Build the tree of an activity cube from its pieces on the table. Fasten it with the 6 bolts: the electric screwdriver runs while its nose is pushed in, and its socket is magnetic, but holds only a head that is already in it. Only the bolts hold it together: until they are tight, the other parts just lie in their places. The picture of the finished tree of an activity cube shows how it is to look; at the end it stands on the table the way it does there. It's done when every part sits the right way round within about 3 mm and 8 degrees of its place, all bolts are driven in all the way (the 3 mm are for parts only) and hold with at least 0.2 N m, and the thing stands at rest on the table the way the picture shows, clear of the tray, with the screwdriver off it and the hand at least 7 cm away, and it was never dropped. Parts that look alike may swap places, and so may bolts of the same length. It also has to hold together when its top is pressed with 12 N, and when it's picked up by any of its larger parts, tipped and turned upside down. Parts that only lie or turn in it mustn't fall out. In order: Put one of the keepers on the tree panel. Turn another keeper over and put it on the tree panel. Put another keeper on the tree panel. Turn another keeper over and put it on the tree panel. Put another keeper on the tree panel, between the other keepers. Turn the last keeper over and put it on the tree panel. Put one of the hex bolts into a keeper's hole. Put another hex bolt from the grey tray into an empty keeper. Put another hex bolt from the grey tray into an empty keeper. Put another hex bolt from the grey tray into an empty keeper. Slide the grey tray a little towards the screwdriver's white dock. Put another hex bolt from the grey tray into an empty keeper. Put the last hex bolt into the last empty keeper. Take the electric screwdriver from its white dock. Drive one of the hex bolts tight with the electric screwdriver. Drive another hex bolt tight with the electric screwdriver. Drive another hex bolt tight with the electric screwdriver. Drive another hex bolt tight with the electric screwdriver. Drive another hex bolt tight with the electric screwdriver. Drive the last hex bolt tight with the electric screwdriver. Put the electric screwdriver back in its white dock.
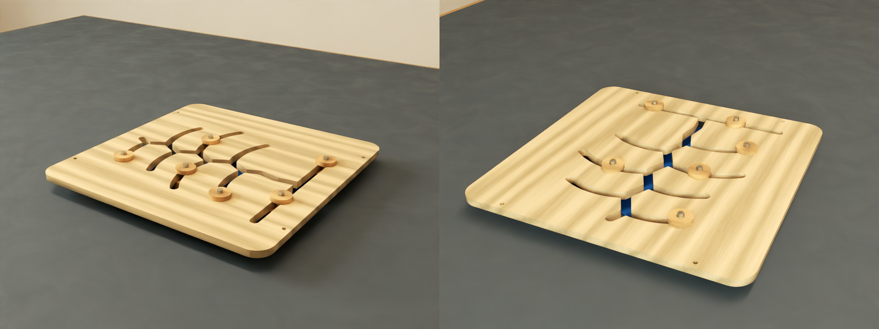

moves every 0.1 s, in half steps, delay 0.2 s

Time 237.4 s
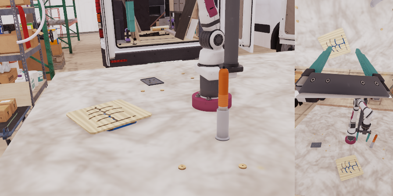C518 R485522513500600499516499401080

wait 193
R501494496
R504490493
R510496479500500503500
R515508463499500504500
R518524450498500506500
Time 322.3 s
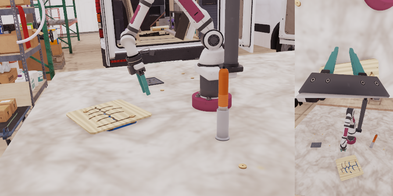C518 R496596566519598505534498406036

R530506601495510527500
R530508598495512527500
R527508588495510527500
R525508579496508523500
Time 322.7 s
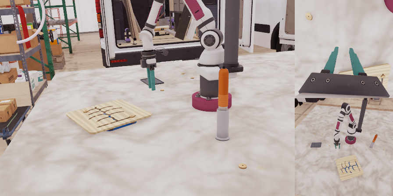C518 R502597587497600497526497403036

R522510573499508520500
R521514568500508518500
R521514562499508517500
R519512558500508516500
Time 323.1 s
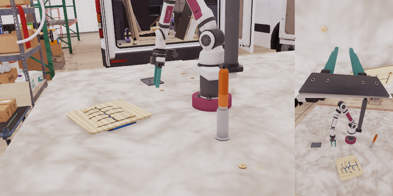C518 R507599602480598493520498402036

R519514552500506516500
R517516548500506516500
R512516544500506513500
R512518536501504508500
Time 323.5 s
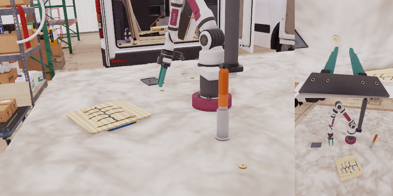C518 R511602614468594493515498401036

R508518525500502506500
R505516512500502503500
R500510506
R500504503
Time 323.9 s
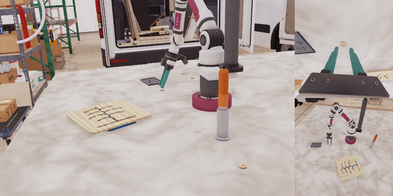C518 R512606619463593493513498401036

hold
hold
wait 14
R500504500
R500508500
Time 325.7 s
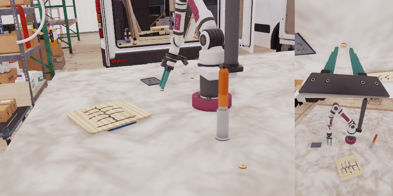C518 R512607620463593494513499401036

R500512500
R500512500
R500512503
R500510503
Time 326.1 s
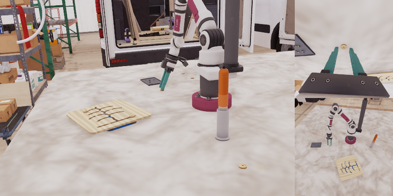C518 R512609620463593494513498401036

R500510500
R500512500
R500500500
hold
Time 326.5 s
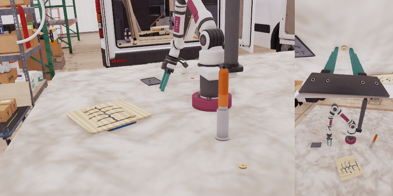C518 R512610620462592494513499401035

hold
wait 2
R500500500500500500495
hold
hold
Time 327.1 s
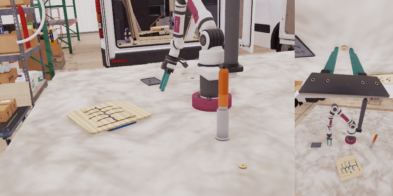C518 R512610620463593494513499401036

R500500500500500500495
hold
R500500500500500500495
hold
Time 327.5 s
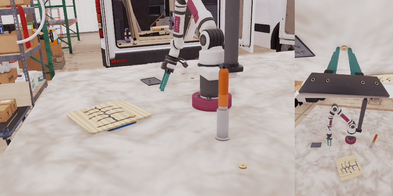C518 R512610620463593494513499401026

R500500500500500500495
hold
hold
hold
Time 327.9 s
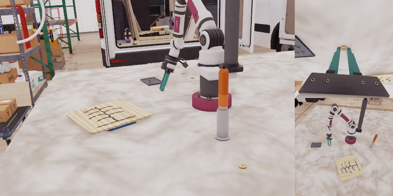C518 R512610620463593494513499401021

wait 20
R501498498
R500490497
R495482490
R488476477501500496500
R478474464501500493500
R469474447499498492500
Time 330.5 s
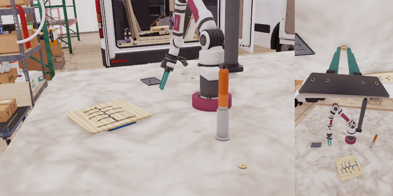C518 R511606618464593495513499401021

R459476434499498492500
R451476425501498490500
R449478418501498490500
R449482418499498492500
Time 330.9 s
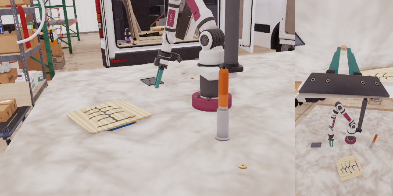C518 R503601604472596496513500401021

R449484418498498493500
R450484416497498495500
R452484415498498496500
R447484414498498496500
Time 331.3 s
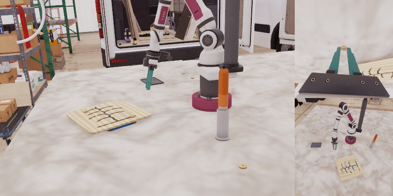C518 R492598586478598496514500401021

R444484414
R446486412
R450490411497498500500
R448494409
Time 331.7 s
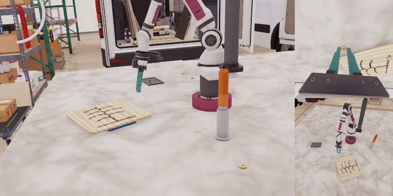C518 R481595568481598497515500401021

R444496408496498502500
R445496407496498505500
R447496408496498507500
R445498410495498509500
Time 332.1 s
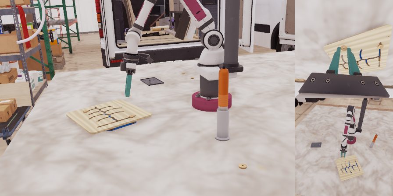C518 R470594548480598497516500401021

R444500411495498509500
R444502408495498509500
R447506411495498512500
R452510420494498513500
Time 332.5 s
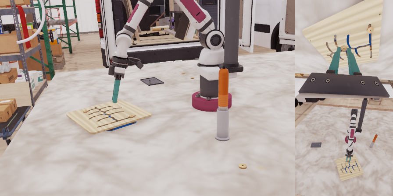C518 R458594529475597495517500401021

R457514433495498512500
R465516442497498510500
R473520451497498510500
R480522462
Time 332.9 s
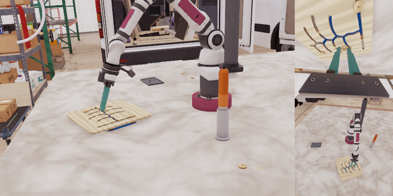C518 R449596514467594493518499402021

R485520474499500504500
R490516487499500504500
R494512495
R498506499
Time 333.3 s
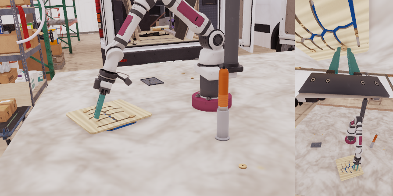C518 R445601508463593492519499402021

hold
hold
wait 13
R499504502
R497508500
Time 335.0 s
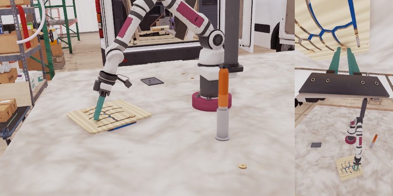C518 R445601508463593492519499402021

R497508500
R499508502
R499510502
R497510500
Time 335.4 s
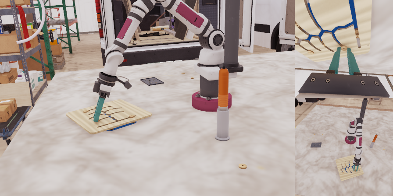C518 R445603508463593492519499402021

R497508500
R500510500
R500500500
hold
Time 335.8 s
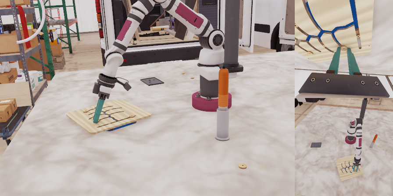C518 R444604508463592492519499402021

hold
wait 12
R503500500
hold
hold
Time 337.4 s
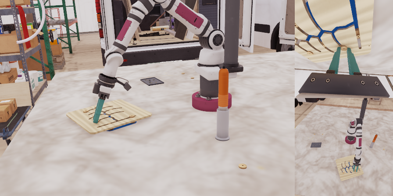C518 R444604508463593492519499402021

R500498500
hold
R500500500
hold
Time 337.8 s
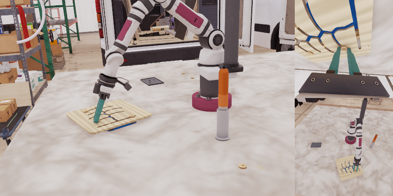C518 R445604508463593492519499402021

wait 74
R500500500500500500515
R500500500500500500511
hold
hold
hold
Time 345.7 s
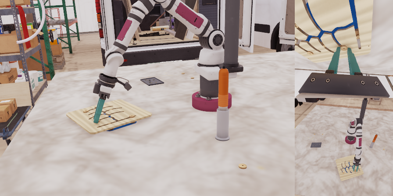C518 R445604508463593492519499402034

hold
R501496498
R504488498
R512482489
R521478476500498497500
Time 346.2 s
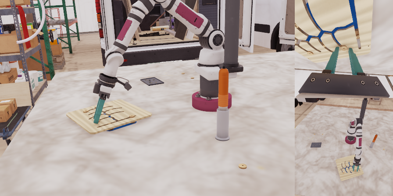C518 R445603508463593492519499402032

R531480460500498494500
R541482448500496494500
R553484437502494494504
R561486428502494494500
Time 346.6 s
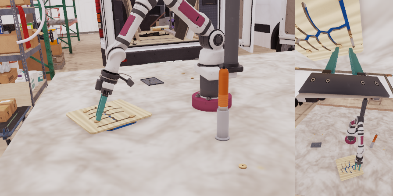C518 R450599501465593491520498402032

R569490425500494494500
R573494426500494494500
R575496427500494494500
R575500430500492494500
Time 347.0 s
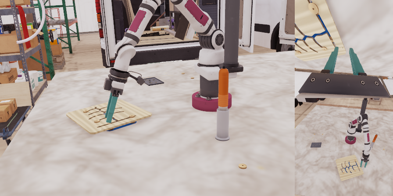C518 R464596486468594491524499403036

R576502431500492494500
R578502432500494494500
R581502432500494497500
R582502433500494497500
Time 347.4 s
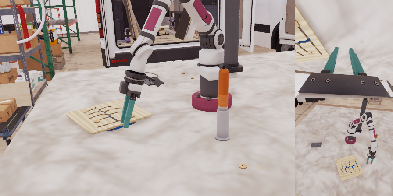C518 R480596471471595491528499404036

R583504439500494497500
R584504440498492499500
R584506440498492499500
R585506443498494499500
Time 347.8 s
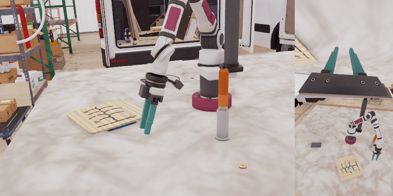C518 R500596456472596490533500406036

R589506444498494499500
R590508445497492500500
R589508447497492500500
R591508448497494500500
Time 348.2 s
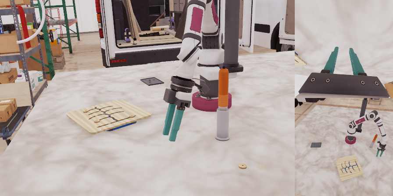C518 R516597445472595489537500407036

R592510452496494502500
R593514458497492503500
R589516463497492503500
R581516463496494502500
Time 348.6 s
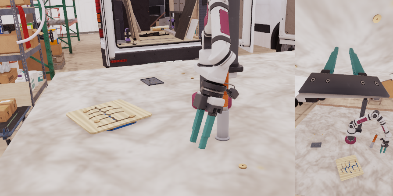C518 R536599434470594486541499409036

R571514468496496502500
R560516475496496502500
R547518482499496502500
R534518487499496502500
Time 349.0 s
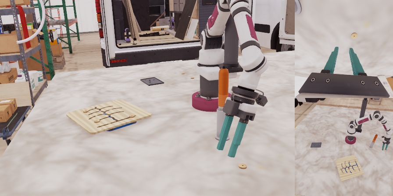C518 R552602427468593483545499410036

R525516492
R514514496
R504510498
hold
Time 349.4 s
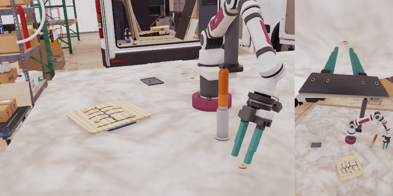C518 R559606425467593482546499411036

hold
hold
hold
hold
hold
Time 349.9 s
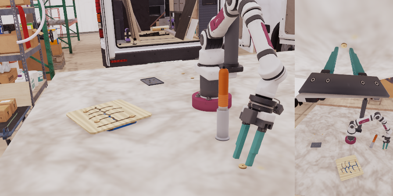C518 R559606425467593482546499411036

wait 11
R500504500
R502508501
R502512501
R502512501
R500512500
R500512500
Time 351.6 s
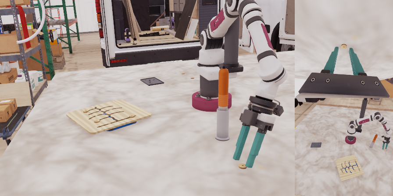C518 R559608425467593482546499411036

R500512500
R502512501
R500500500
hold
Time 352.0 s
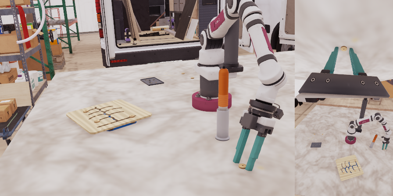C518 R559610425467593482546499411036

hold
hold
hold
R500500500500500500495
hold
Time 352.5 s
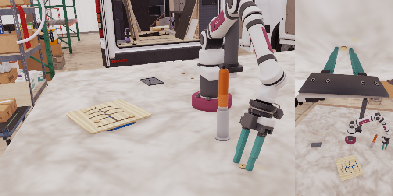C518 R559610425467593482546499411036

hold
R500500500500500500495
hold
R500500500500500500495
hold
